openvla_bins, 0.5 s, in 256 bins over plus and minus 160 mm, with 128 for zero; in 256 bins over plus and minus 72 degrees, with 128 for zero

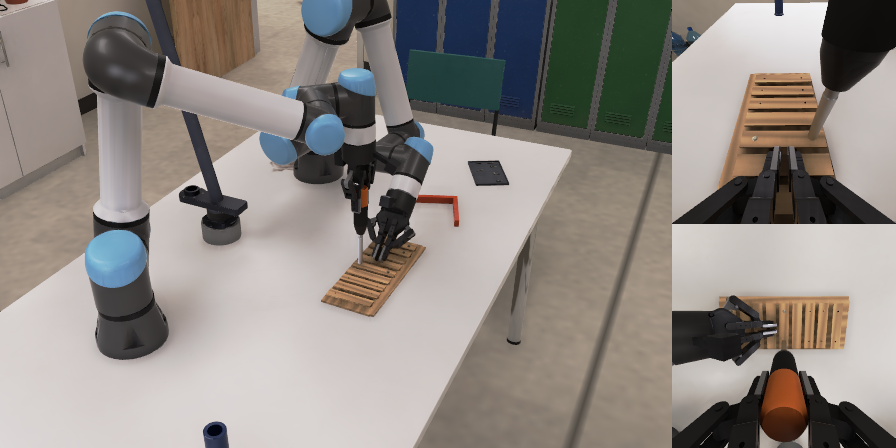R 54 -57 1665, 4 86 51, -47 47 -75, 33. L 109 66 1763, -35 90 -25, -88 -23 41, 8. Camera 1013, -2 -85 -52

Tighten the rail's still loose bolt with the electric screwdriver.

128 131 129 128 128 128 44 128 128 128 128 128 128 27
